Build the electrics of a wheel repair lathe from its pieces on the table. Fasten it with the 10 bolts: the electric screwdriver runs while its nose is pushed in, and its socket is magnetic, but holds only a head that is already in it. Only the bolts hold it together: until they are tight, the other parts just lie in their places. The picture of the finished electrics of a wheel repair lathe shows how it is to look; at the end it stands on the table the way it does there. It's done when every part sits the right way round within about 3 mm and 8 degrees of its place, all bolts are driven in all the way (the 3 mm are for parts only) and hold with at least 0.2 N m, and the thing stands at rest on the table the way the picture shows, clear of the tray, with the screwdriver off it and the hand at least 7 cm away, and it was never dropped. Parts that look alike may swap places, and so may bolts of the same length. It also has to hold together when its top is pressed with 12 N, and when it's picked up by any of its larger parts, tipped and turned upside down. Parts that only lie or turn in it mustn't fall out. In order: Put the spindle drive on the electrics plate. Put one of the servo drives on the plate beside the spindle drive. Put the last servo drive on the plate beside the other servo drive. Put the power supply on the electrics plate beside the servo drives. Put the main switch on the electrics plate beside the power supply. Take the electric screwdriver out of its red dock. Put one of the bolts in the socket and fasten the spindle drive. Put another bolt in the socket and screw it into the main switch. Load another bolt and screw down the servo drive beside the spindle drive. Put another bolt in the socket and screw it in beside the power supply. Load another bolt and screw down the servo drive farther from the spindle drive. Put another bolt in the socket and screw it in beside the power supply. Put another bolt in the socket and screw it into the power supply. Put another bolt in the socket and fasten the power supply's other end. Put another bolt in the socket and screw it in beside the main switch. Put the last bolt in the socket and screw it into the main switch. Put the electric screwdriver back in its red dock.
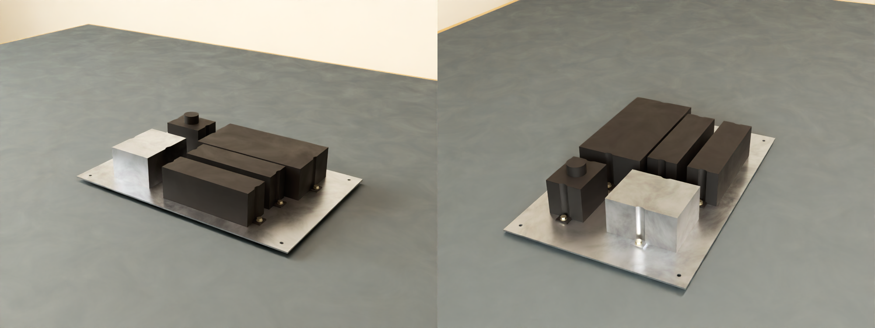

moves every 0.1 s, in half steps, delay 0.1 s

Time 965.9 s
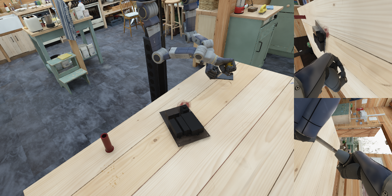C538 R611652476535565432593485533000t536563603i520535571m505534570r491531565l478532560e508638542 L605675511569558457571456555000t518460606i520450606m507455563r489457556l478459551e578640619

Lt502482488
R498496503r499510487 Lt502483489
Lt502485490i503513491
L499500502t501488492i502511493r500500501
Rm500509489 Lt501491495i502508496m499500501l501500501
Lt501493496i501505497m499500503r500501502l501500502
Lt500496498i500503499m500501504r500501503l501501503
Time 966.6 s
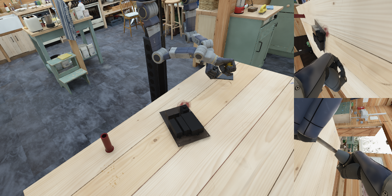C538 R611652476534564432593486533000t536563603i520535571m506534570r491531565l478532560e508638542 L605675511569559457571456554000t518459606i519450607m506455563r490457557l478459551e578640620

Lm500500502r500500502l500500501
Lt500499499i500500499m500500502r500500502l500500502
Lt500504500i499494501m500500502r500500503l500500503
Lt500507500i499490501m500501508r500502506l500501504
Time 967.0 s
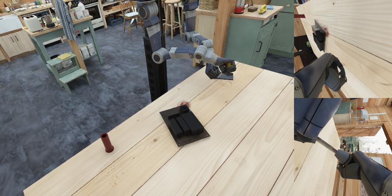C538 R611652476534564432593485533000t536563603i520535571m506534570r491531565l478532560e508638542 L605675511569559457571456554000t518459606i519450607m506456566r490458559l478459553e578640620

Lt500507501i499490501l500500503
Ll500500502
Lt500502500r500500502
Ll501501502
